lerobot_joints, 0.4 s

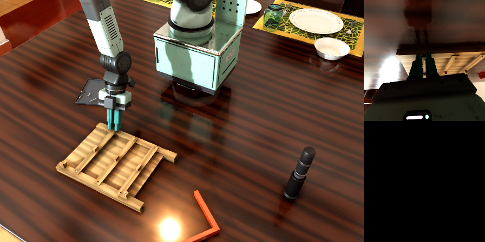R joints 26 53 8 133 -14 -25 -21, 384 -112 39, 37 8 -93, -22 98 0, 13. Camera 919 451 813, -61 -34 -71, -49 87 0
{"j1.pos": 26.4, "j2.pos": 53.2, "j3.pos": 8.5, "j4.pos": 133.1, "j5.pos": -13.8, "j6.pos": -24.9, "j7.pos": -21.2, "grip.pos": 14}

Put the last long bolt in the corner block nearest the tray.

{"j1.pos": 26.8, "j2.pos": 51.6, "j3.pos": 8.8, "j4.pos": 133.7, "j5.pos": -14.1, "j6.pos": -24.0, "j7.pos": -21.0, "grip.pos": 14}
